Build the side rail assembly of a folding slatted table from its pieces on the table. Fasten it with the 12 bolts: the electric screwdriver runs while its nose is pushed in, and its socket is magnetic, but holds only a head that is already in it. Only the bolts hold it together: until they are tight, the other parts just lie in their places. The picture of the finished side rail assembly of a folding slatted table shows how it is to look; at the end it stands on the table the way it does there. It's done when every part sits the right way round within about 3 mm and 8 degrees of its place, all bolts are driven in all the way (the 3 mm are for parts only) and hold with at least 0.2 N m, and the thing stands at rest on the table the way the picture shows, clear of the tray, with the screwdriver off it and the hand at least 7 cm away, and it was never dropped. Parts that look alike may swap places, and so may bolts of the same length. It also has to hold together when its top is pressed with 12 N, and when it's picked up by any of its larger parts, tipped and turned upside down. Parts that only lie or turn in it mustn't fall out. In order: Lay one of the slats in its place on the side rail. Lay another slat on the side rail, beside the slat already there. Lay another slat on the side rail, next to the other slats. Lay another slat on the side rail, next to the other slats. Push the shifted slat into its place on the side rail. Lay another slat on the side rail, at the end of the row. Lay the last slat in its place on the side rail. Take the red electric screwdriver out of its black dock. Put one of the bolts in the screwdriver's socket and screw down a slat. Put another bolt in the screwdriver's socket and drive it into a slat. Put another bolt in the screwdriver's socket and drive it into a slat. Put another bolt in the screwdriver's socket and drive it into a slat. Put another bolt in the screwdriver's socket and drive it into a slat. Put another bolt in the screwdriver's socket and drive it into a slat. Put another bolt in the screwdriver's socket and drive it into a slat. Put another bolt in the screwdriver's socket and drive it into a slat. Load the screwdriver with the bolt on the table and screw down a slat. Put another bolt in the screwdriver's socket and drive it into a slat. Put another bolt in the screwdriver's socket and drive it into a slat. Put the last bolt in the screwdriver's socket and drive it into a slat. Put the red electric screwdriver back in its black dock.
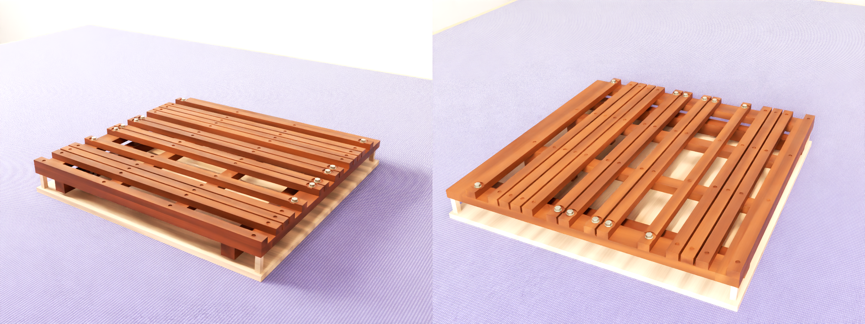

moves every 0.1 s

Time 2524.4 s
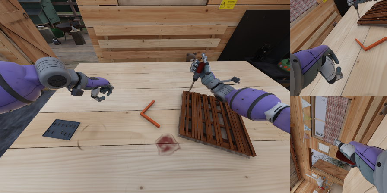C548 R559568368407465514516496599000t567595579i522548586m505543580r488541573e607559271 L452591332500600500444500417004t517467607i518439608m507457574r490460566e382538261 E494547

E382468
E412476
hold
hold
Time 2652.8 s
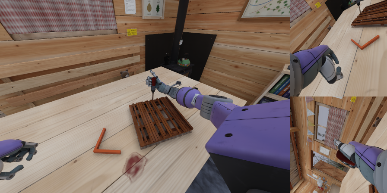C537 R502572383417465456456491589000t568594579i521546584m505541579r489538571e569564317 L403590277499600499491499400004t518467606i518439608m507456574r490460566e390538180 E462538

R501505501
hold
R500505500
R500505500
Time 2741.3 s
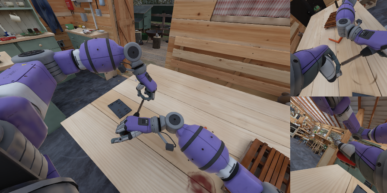C543 R473601299429570494430429505000t568594579i522545584m505540578r489537571e569585246 L497589340475597499407477530000t518460605i519447607m506455563r490457556e419539326 E536544

L499501496
hold
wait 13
Lt500496498i501504498
Lt500498499i500502499
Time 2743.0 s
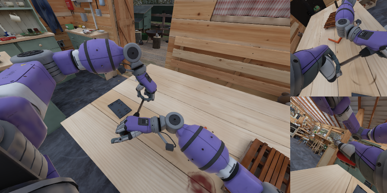C543 R473601299429570494430429505000t568594579i522545584m505540578r489537571e569585246 L497589339475597499407477530000t518460605i519447607m506455563r490457556e418539325 E536544

Lt500501500i500499500
hold
Lt500502500i500498500
Lt500503500i500497500
Li499497500m500501505r500501504
Li499497500m500501506r500501505
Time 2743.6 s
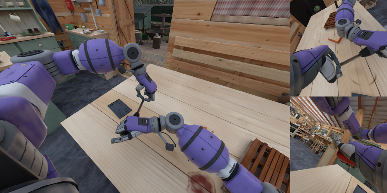C543 R473601299429570494430429505000t568594579i522545584m505540578r489537571e569585246 L497589339475597499407477530000t518462605i519444607m506455563r490457556e418539325 E536544

Lt500502501m500500506r500501505
Lt500504501i500496501m500499504r500501505
Lm500500502r500501505
Li500498500m500500502r500501504
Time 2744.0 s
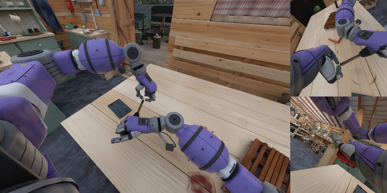C543 R473601299429570494430429505000t568594579i522545584m505540578r489537571e569585246 L497589339475597499407477530003t518466606i518440608m507455570r490459564e418539325 E536544

Lm500501504
hold
hold
hold
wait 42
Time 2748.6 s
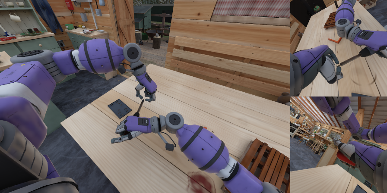C543 R473601299429570494430429505000t568594579i522545584m505540578r489537571e569585246 L497589339475597499407477530004t518467606i518439608m507456574r490460566e418539325 E536544

hold
hold
hold
hold
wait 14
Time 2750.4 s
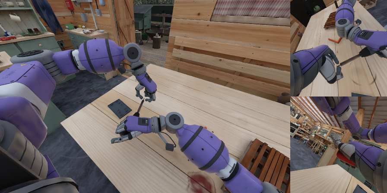C543 R473601299429570494430429505000t568594579i522545584m505540578r489537571e569585246 L497589339475597499407477530004t518467606i518439608m507456574r490460566e418539325 E536544

R500499498 L501500501e501496501
R499500492 L504499509
R500501485500501499500 L510499515500498499500
R507499481499504500500 L520502512502489495500
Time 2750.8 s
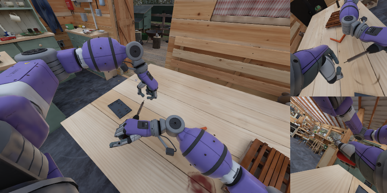C543 R473601295429570495430429507000t568594579i522545584m505540578r489537571e571586244 L500589343477597498406478527004t518467606i518439608m507456574r490460566e421538327 E536544

R519495481499508502500 L528506505505480491500
R535490488499512504500 L534509497506473489500
R548485495498516505500 L536509493505471488500
R554484498497517506500 L532508492504475488500
